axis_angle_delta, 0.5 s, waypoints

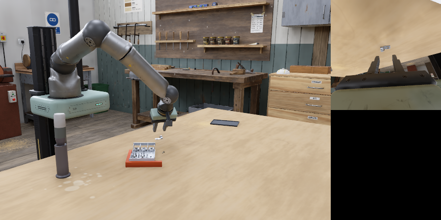R 446 216 55, -51 32 -80, -53 -85 0, 37. Base. Camera 1292 -775 430, -62 76 -22, 77 63 0

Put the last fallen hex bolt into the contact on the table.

position: 3.8 -3.6 1.3; rotation: -0.60 -0.64 -0.49 39.7; gripper: 3.1
base: 0.0 0.0 0.0
